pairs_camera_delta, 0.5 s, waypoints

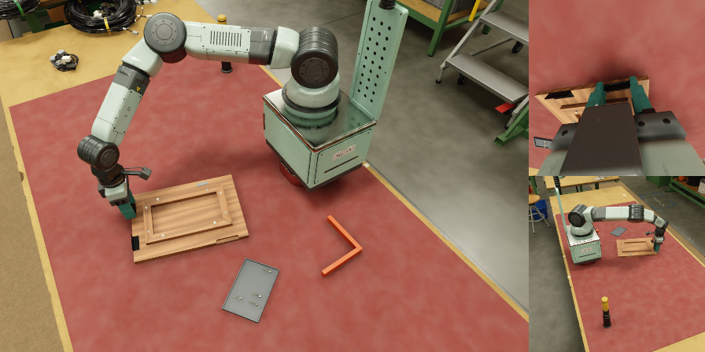R -386 90 1118, 8 66 75, -27 -71 65, 45. Camera 1690, -1 -65 -76

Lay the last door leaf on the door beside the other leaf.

position x=+3 y=+1 z=+2 rotation rx=+1.0 ry=+0.0 rz=+0.0 grip=-10
